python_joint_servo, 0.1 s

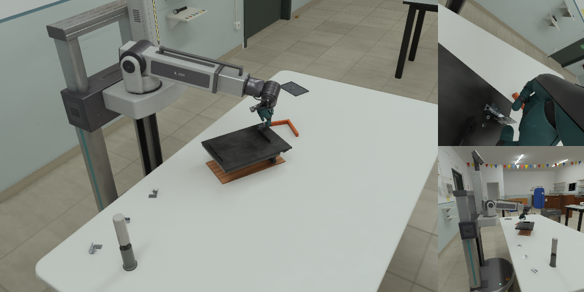R joints -16 81 89 31 -94 -132, 527 232 118, 18 11 -98, -80 60 -8, 10, tips 17 27 104, 18 68 105, 6 36 86, -8 31 78, -18 32 70. Torso joints 675. Base. Camera 1295 -1161 1103, -49 66 -57, 82 57 -4
arm.servo_j([-0.282, 1.413, 0.089, 0.546, -1.639, -2.312])
arm.gripper.move(0.010)
arm.move_thumb(0.017, 0.027, 0.104)
arm.move_index(0.018, 0.068, 0.105)
arm.move_middle(0.006, 0.036, 0.086)
arm.move_ring(-0.008, 0.031, 0.078)
arm.move_little(-0.018, 0.032, 0.070)
torso.move(0.675)
base.move(0.000, 0.000, 0.000)

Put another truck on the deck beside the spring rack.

arm.servo_j([-0.281, 1.441, 0.084, 0.547, -1.663, -2.297])
arm.move_index(0.017, 0.068, 0.105)
arm.move_middle(0.006, 0.036, 0.087)
arm.move_ring(-0.008, 0.031, 0.077)
arm.move_little(-0.018, 0.033, 0.071)
